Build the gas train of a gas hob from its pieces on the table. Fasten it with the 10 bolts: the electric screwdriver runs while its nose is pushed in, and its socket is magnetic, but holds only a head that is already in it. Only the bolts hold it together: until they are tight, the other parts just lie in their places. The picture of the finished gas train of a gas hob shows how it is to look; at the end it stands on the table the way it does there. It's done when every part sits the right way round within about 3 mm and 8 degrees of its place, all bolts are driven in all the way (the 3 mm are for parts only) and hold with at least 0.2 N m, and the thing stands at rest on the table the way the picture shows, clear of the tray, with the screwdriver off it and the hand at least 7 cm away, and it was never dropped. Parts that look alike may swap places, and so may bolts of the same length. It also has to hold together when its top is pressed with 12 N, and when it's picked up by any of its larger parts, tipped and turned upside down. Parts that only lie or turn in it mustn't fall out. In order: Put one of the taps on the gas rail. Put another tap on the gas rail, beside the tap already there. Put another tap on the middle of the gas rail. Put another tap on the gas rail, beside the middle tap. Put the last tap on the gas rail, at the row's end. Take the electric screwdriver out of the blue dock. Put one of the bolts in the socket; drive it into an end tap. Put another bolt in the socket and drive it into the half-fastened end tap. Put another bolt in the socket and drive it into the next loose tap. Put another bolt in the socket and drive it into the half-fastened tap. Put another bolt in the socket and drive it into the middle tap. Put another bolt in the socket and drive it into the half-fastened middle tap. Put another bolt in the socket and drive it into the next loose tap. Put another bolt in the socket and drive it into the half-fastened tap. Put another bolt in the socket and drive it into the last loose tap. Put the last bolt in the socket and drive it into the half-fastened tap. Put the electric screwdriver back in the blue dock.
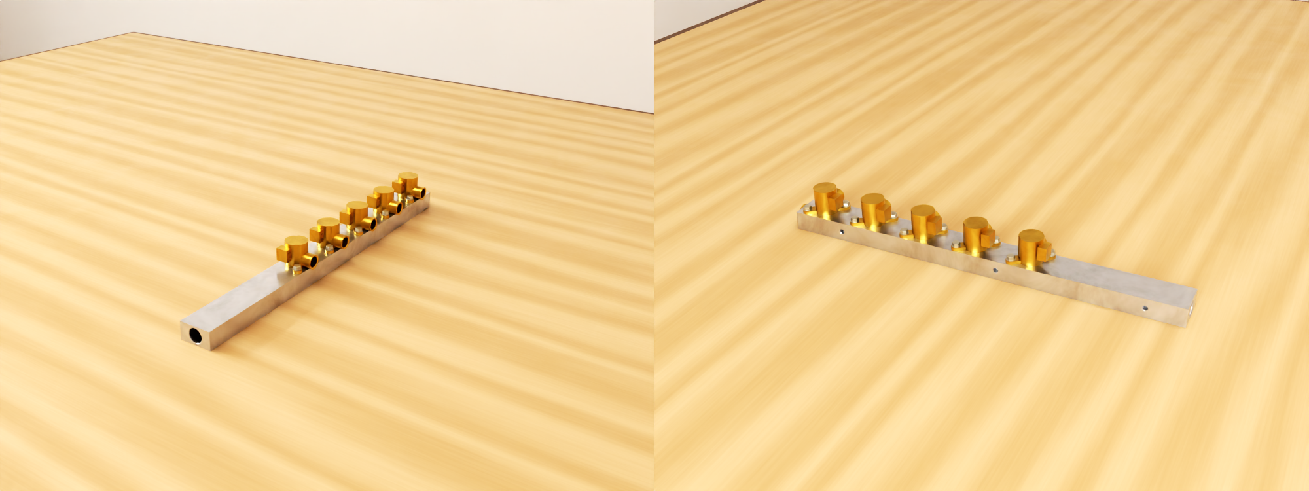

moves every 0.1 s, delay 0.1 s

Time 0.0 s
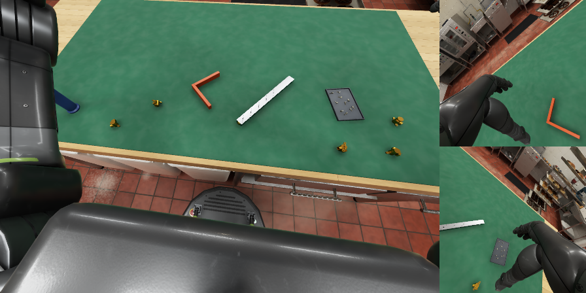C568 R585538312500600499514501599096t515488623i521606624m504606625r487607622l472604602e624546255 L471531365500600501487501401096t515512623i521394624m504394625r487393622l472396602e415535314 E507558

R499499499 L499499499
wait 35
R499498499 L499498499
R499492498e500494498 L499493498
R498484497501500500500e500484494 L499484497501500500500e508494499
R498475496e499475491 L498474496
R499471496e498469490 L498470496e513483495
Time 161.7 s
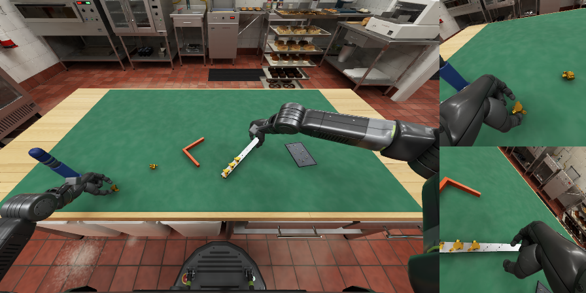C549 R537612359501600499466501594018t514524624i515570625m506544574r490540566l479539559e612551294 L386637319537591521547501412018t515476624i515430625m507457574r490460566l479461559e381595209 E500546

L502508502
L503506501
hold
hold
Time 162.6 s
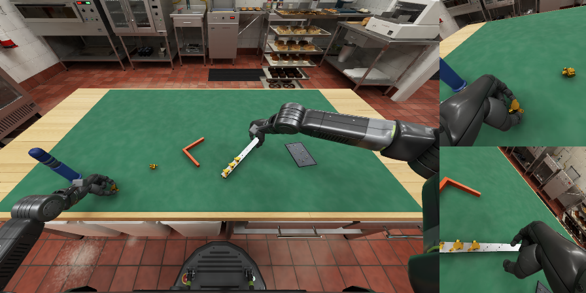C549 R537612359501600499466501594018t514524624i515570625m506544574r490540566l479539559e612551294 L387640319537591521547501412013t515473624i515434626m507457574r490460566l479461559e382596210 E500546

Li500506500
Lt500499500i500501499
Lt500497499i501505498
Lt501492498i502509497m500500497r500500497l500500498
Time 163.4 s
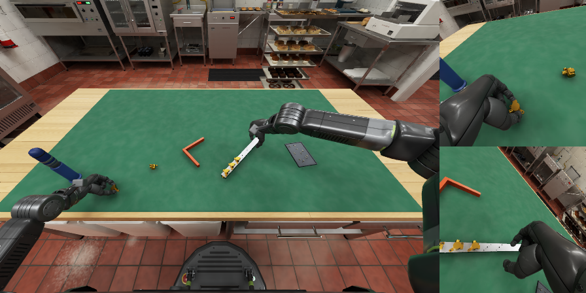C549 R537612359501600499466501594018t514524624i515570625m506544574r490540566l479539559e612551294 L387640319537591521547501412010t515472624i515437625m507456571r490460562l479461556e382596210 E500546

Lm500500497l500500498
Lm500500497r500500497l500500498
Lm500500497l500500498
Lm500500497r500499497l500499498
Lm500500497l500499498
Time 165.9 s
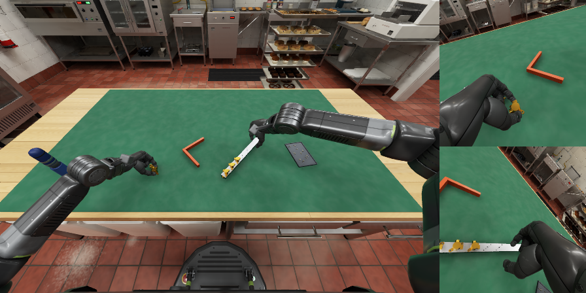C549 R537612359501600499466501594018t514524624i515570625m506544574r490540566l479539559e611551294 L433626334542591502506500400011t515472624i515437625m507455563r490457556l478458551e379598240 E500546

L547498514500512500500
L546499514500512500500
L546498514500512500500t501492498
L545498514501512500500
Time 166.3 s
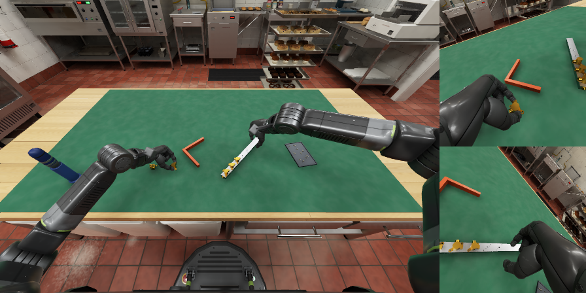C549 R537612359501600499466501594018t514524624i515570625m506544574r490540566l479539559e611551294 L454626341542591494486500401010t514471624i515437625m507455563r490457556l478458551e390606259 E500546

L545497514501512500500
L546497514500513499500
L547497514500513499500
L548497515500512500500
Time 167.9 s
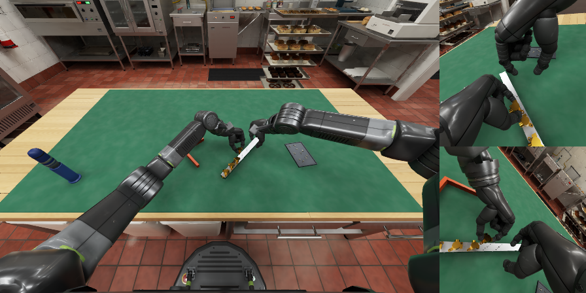C550 R536617356500600499466501594018t514524624i515570625m506544574r490540566l479539559e610556291 L523632359529591470428500431010t515471624i515437625m507455563r490457556l478458551e445601297 E500546

L505515502
L502512501t501492498
L500509499
L500503499
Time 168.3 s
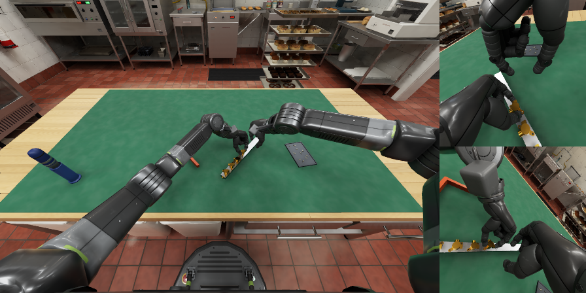C550 R536617356500600499465501594018t514524624i515570625m506544574r490540566l479539559e610556291 L526638360529591469426500432010t515471624i515437625m507455563r490457556l478458551e448600297 E500546

hold
hold
hold
L499499499
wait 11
Li501507498
hold
hold
hold
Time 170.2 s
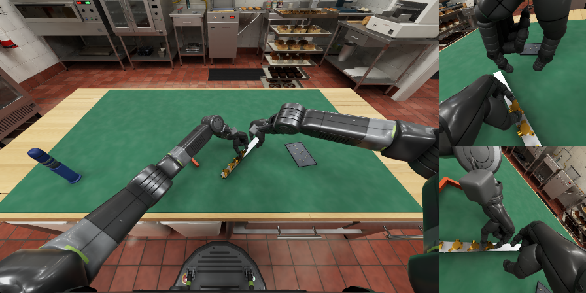C550 R536617356500600499465501594018t514524624i515570625m506544574r490540566l479539559e610556291 L526638360529591469426500432010t515471624i515437625m507455563r490457556l478458551e448601297 E500546

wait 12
L499500500501499500500
L498501501501497500500
L498503500501497500500
L498502500
L499502499
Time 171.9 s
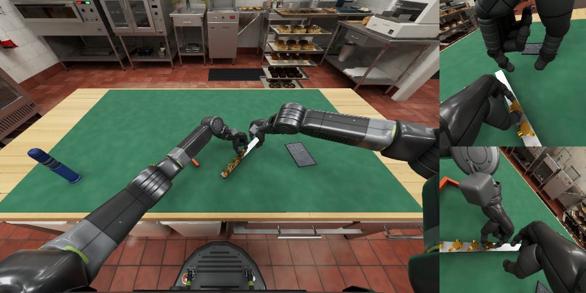C550 R536617356500600499465501594018t514524624i515570625m506544574r490540566l479539559e610556291 L526640361529591471428501430010t515471624i515437625m507455563r490457556l478458551e447602296 E500546

L499501499
L500502499
L499502499
L499503499
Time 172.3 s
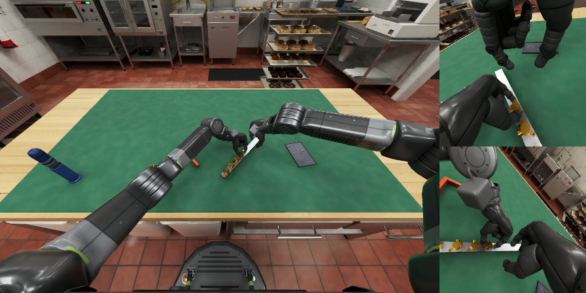C550 R536617356500600499465501594018t514524624i515570625m506544574r490540566l479539559e610556291 L526641361530591471429501430010t515471624i515437625m507455563r490457556l478458551e448602296 E500546

L499503499
hold
L499498499
hold
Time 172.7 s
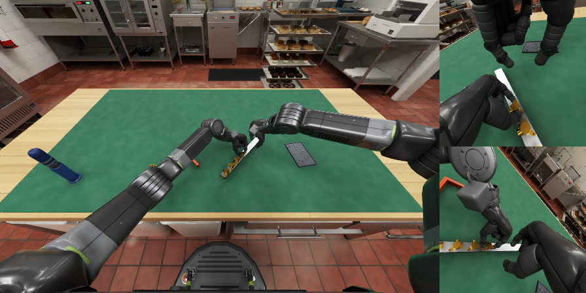C550 R536617356500600499465501594018t514524624i515570625m506544574r490540566l479539559e610556291 L526642361530591471428501430010t515471624i515437625m507455563r490457556l478458551e448602296 E500546

hold
Lt500492498i501508498r499500500
hold
hold
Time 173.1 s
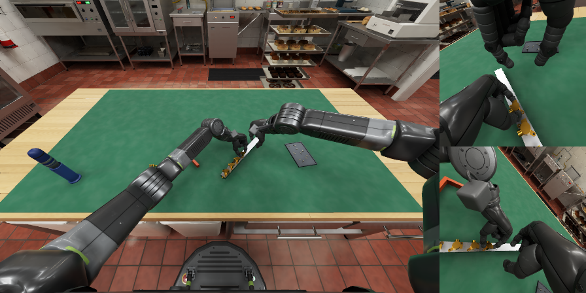C550 R536617356500600499465501594018t514524624i515570625m506544574r490540566l479539559e610556291 L525641361530591471428501430009t515470624i515437625m507455563r490457556l479458551e448602296 E500546

L499499499t501496499i501504499
Lt501500500i500499500r501500500
Lt500501500
Lt500502500i500498500
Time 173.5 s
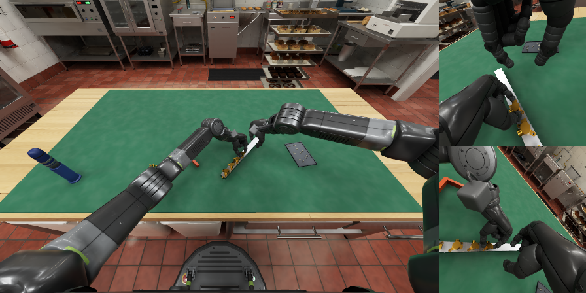C550 R536617356500600499465501594018t514524624i515570625m506544574r490540566l479539559e610556291 L525641361530591471429501430010t515471624i515436625m507455563r490457556l479458551e448602296 E500546

Lt500503500i500498500
Lt500503500i500497500
Lt500502500i500497500m500500502r500501501l500501501
Lm500501506r500501505l500501504
Ll500502505
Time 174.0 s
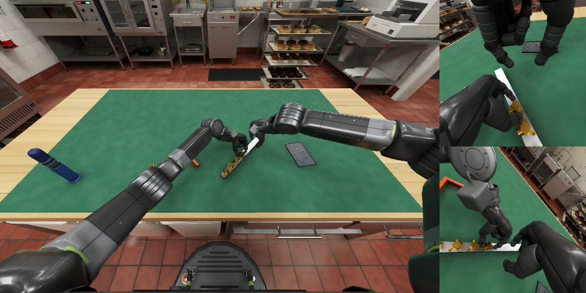C550 R536617356500600499465501594018t514524624i515570625m506544574r490540566l479539559e610556291 L525641361530591471429501430016t515474624i515432625m507455564r490458556l479459552e448602296 E500546

Lm499500506r500501505l500502505
L499497499t500501500m499500502r500501505l500501504
L498496500m500500502r500501505l500500503
L497492501m500500502
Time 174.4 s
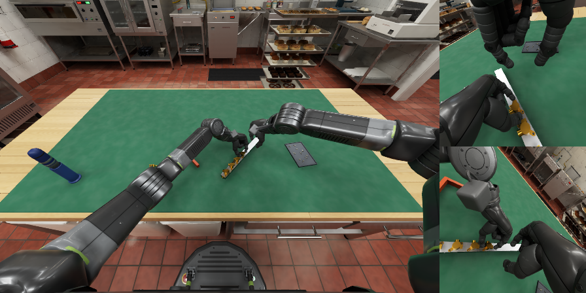C550 R536617356500600499465501594018t514524624i515570625m506544574r490540566l479539559e610556291 L526641361530591471428501430016t515475624i515431626m506456570r491459563l479461558e448602296 E500546

L496488502l500500501
L495483503m500500502
L495480504m500500502
L496481503m500500502
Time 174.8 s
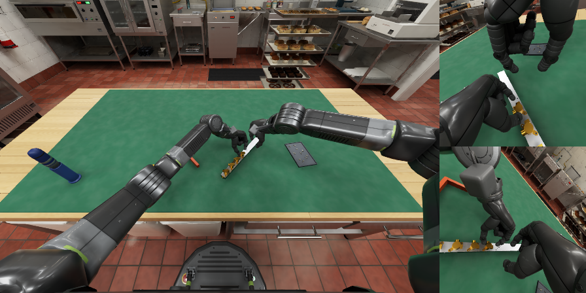C550 R536617356500600499465501594018t514524624i515570625m506544574r490540566l479539559e610556291 L524635362530591471428501430017t515475624i515431626m506457573r490459566l479461559e447600298 E500546

L497485502
L497491500m500500501
hold
hold
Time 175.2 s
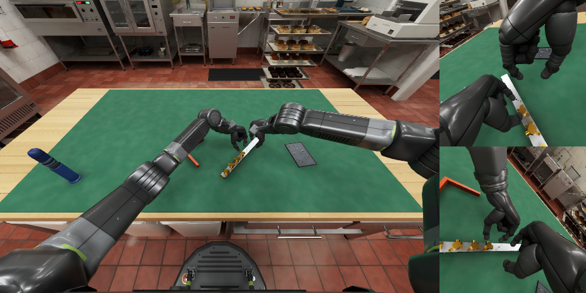C550 R536617356500600499465501594018t514524624i515570625m506544574r490540566l479539559e610556291 L523632363530591471429501430016t515475624i515431626m506457574r490459566l479461559e446599299 E500546

L500499499
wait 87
L497499499
L491499498500498499500
L483499496500496499500
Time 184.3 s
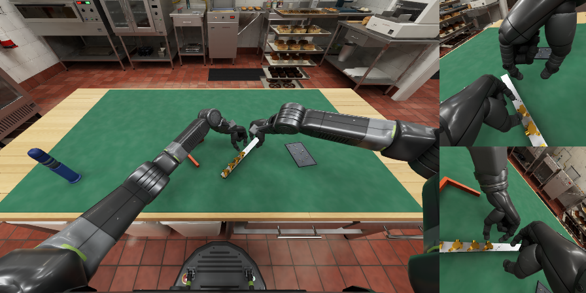C550 R536617356500600499465501594018t514524624i515570625m506544574r490540566l479539559e610556291 L523632363529591471428501430016t515475624i515431626m506457574r490459566l479461559e446599299 E500546

L474499494500493498500
L465499492500492497500
L456499490500489496500
L450500489500488496500
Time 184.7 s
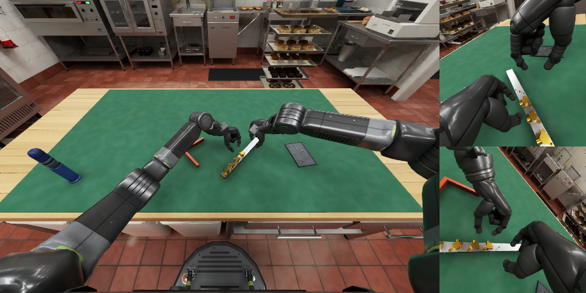C550 R536617356500600499465501594018t514524624i515570625m506544574r490540566l479539559e610556291 L512632361535590475436503423016t515475624i515431626m506457574r490459566l479461559e432606292 E500546

L448500489499488496500
L447500489499488496500
L447499488499487496500
L447499487499487496500
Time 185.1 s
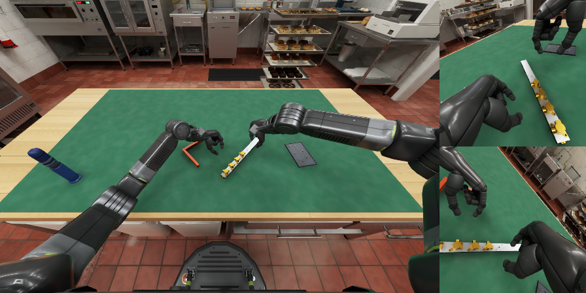C550 R536617356500600499465501594018t514524624i515570625m506544574r490540566l479539559e611556291 L492632357544588481451506413016t515475624i515431626m506457574r490459566l479461559e415613280 E500546

L447498488500487496500
L446499488500487496500
L447499488499488496500
L448499489499488496500i500502499
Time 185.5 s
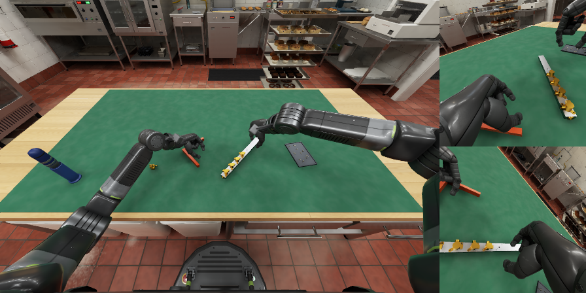C550 R536617356500600499465501594018t514524624i515570625m506544574r490540566l479539559e611556291 L471632352552585490468508405016t515475624i515431626m506457574r490459566l479461559e401614266 E500546

L448499490500487496500t500495500i500506499m500500499r500500499l500500499
L449500489500487496500t501492499i501509498m500500497r500500497l501500497
L449500488499487496500
L448499488499487496500t500503501i500495501m500500502r500500501l500500502
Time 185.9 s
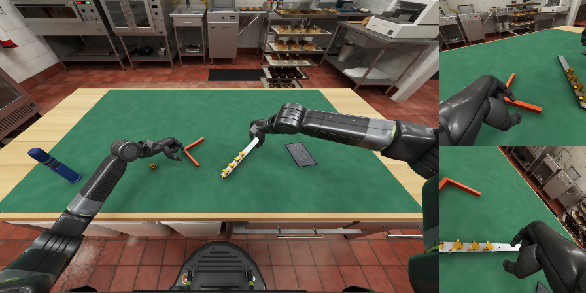C549 R537612359501600499466501594018t514524624i515570625m506544574r490540566l479539559e611551294 L451626351557582500486509401008t516470624i516438624m507457572r491459564l479461557e391608255 E500546

L450498488500488496500t499506501i499493502m500500502l500500502
L452499489500488496500m500500502
L454501489500488497500i499498500m500500501l500500501
L458504489499489497500
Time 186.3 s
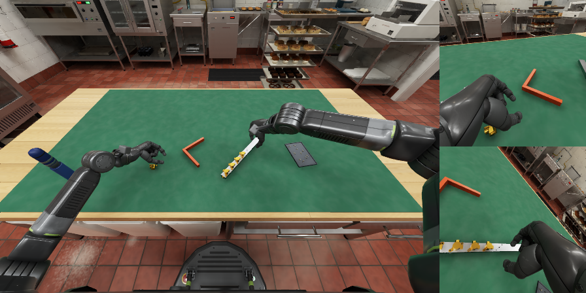C549 R537612359501600499466501594018t514524624i515570625m506544574r490540566l479539559e611551294 L433626348561579508502509400014t515474624i515433626m507457574r491459565l479461559e385605245 E500546

L466508491499492498500
L476512494500494498500
L486515497500496499500
L494515498
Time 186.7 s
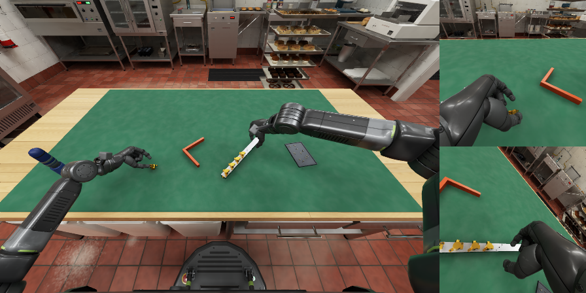C549 R537612359501600499466501594018t514524624i515570625m506544574r490540566l479539559e612551294 L418630345562576516516508402015t515475624i515432625m507457574r491459566l479461560e382603236 E500546

L498512499
L500508499
hold
hold
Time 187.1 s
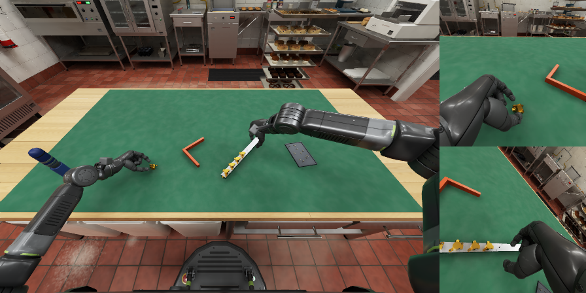C549 R537612359501600499466501594018t514524624i515570625m506544574r490540566l479539559e611551294 L417635344562576517516508402015t515475624i515432625m507457574r491459566l479461560e383604235 E500546

hold
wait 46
L501501500
L502503501
L504506502
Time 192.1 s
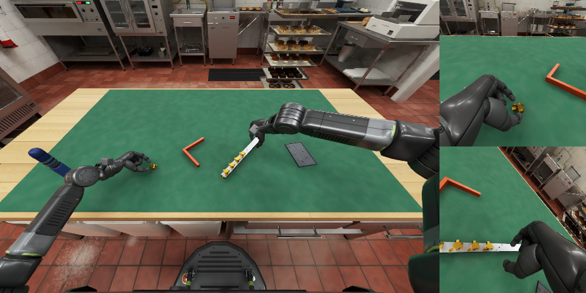C549 R537612359501600499466501594018t514524624i515570625m506544574r490540566l479539559e611551294 L417636345562577516516508402015t515475624i515432625m507457574r491459566l479461560e384604235 E500546

L506507502
L507508501
L506507501
L505505501
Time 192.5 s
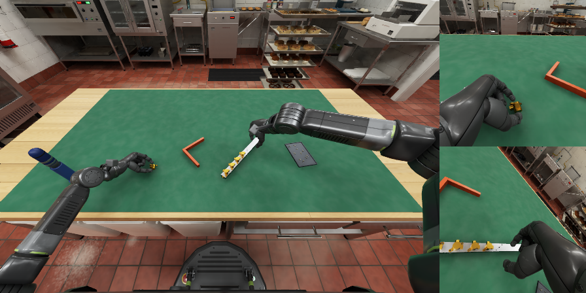C549 R537612359501600499466501594018t514524624i515570625m506544574r490540566l479539559e611551294 L419639345562577516516508402015t515475624i515432625m507457574r491459566l479461560e386606236 E500546

L503503501
hold
hold
Lt500498500
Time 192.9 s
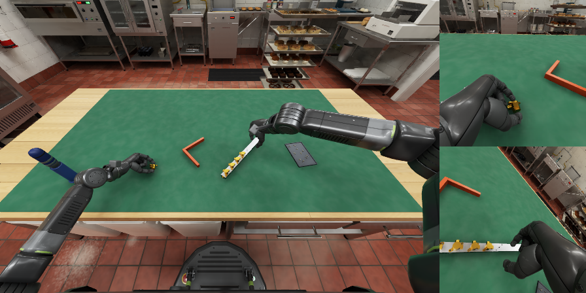C549 R537612359501600499466501594018t514524624i515570625m506544574r490540566l479539559e611551294 L420640346562577517516508402015t515474624i515432625m507457574r491459566l479461560e386607237 E500546

Lt500495500i500504500
Lt500495500
Lt500495500i500504500
Lt500496500i500504500
Lt500496500i500504500
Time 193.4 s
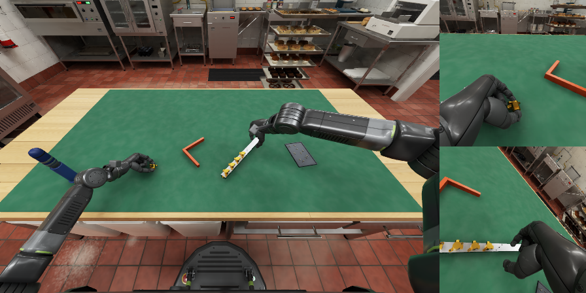C549 R537612359501600499466501594018t514524624i515570625m506544574r490540566l479539559e611551294 L420640346562577517516508402008t515470624i515436625m507457574r491459566l479461560e386607237 E500546

Lt500501500i500503500
Lt500496499i500504499m500500499l500500499
Lt501491497i501507497m500500497r499500497l500500497
Lt501490497
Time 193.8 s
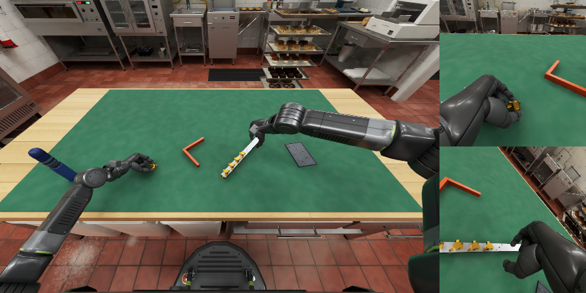C549 R537612359501600499466501594018t514524624i515570625m506544574r490540566l479539559e611551294 L420640346562577517516508402007t515469625i515438626m507457574r490459566l479461559e386607237 E500546

Lt501490497i501508498m500500497r500500497l501500497
Lm500500497r500500497l501499497
Lm500500497
Lm500500497r500500497l500500498
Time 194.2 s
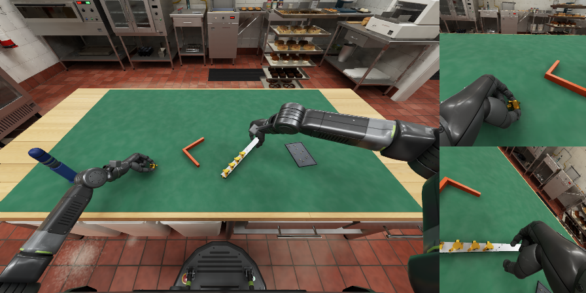C549 R537612359501600499466501594018t514524624i515570625m506544574r490540566l479539559e611551294 L420640346562577517516508402006t515467624i515437626m507457569r490459561l479460554e386607237 E500546

Lm500500497r500499497l500500498
Lm500500497l500500498
L501498499m500500497r500499497l500499498
L501496499i502509497m500500497
L501492499r500499498l500499499
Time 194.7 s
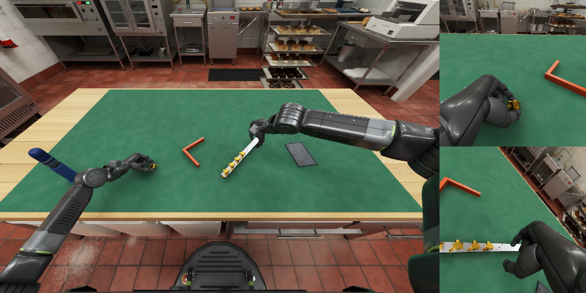C549 R537612359501600499466501594018t514524624i515570625m506544574r490540566l479539559e611551294 L420640346562577517516508402006t515467624i515437625m507456565r490458557l479459552e386607237 E500546

L500484499m500499498l500499499
R500499499501499500500 L501478499t501492498i501509498r499499499
R498498498502497498500 L506472500498500499500
R496497496504493496500 L513472502495501499500
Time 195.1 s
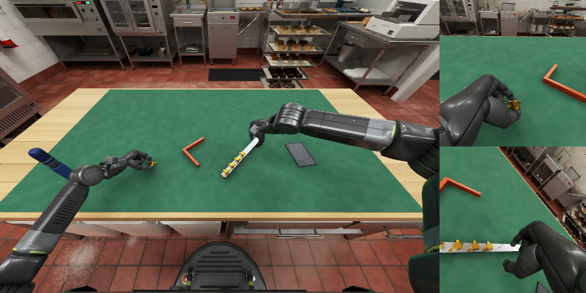C549 R537612359502600500464500593018t514524624i515570625m506544574r490540566l479539559e611551294 L421632345562577516517507402006t515468624i516438626m507455563r490458556l478459551e384604237 E500546

R491496493506488493500 L523474505492502498500
R489495491509483490500 L531478507489502497500i501509497r500499500
R485493489512478487500 L540482508485503496500
R483492487513475486500 L545485509483503496500
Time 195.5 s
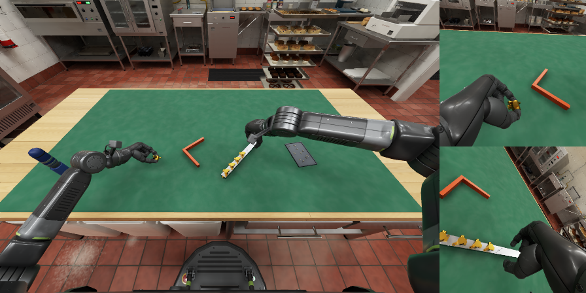C549 R533610357513598514444496583018t514524624i515570625m506544574r490540566l479539559e610550295 L432624348566575503514492401006t515468624i515438625m507455563r490457556l478458551e384603249 E500546

R482492486513474486500 L548487510483504496500t501491498
R483491486514473485500e496490504 L548488510483504496500
R483491485514473485500 L548488510482504496500
R484492485514474485500t500499500 L547488509483503496500
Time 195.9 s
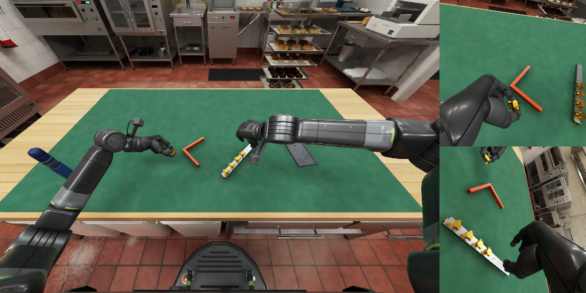C549 R526606352523589539417497556018t514524624i515570625m506544574r490540566l479539559e609547296 L452619351569569481507467406006t515468624i515438625m507455563r490457556l478458551e393604268 E500546

R484493486514474485500 L547486509483503495500
R484494486514474485500e494489504 L547488508483503495500
R484493487514474485500 L547488509483503496500
R484493487513474486500 L547489509483503496500
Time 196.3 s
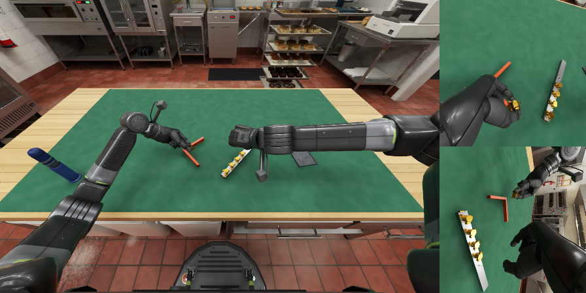C549 R519603348522574564403509523019t514523624i515570625m506544574r490540566l479539559e606542298 L470614354572558462501445417006t515468624i515438625m507455563r490457556l478458551e406601284 E500546

R485494486513474485500t501500500 L547491509483503496500
R484493485514473485500 L547491509483503496500
R486493487514474486500 L547490509483503496500
R487494491512477487500e492482503 L546490509483503496500
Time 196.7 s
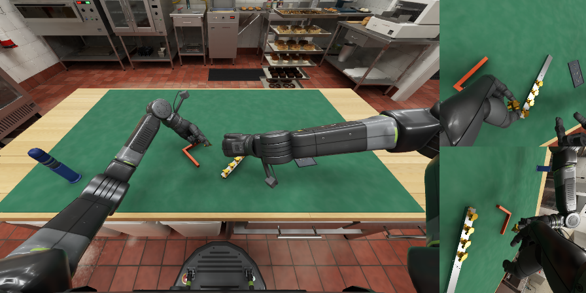C550 R511605340508556582404528490019t515523624i515570625m506544574r490540566l479539559e603543296 L489615355573542447494426433006t515468624i515438625m507455563r490457556l478458551e422601294 E500546

R490497498510481489500 L541491507485503496500e533476524
R491501504508485492500 L533492505488502497500
R494506510505491495500 L522494503492501498500
R495507515502495497500 L515494501495501498500
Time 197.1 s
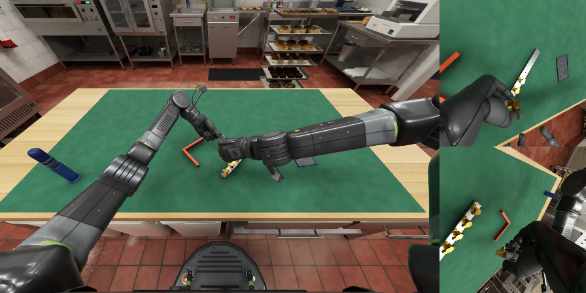C550 R507605342495546589413541474019t515523624i515570625m506544574r490540566l479539559e600539298 L503612357573528438488416447006t515468624i515438625m507455563r490457556l478458551e434592302 E500546

R497508516 L507497500
R498506514
R499505510
R499503506
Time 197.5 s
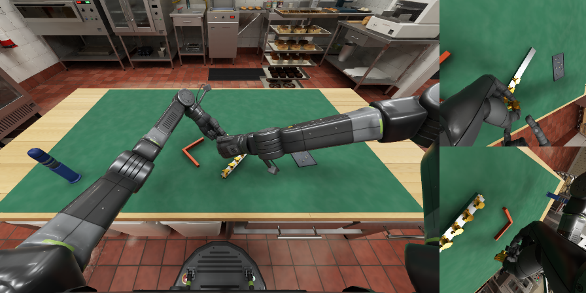C550 R507608347494546589414542473019t515523624i515570625m506544574r490540566l479539559e598539299 L505611357573526437487415449006t515468624i515438625m507455563r490457556l478458551e436591303 E500546

hold
hold
hold
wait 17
R499499501
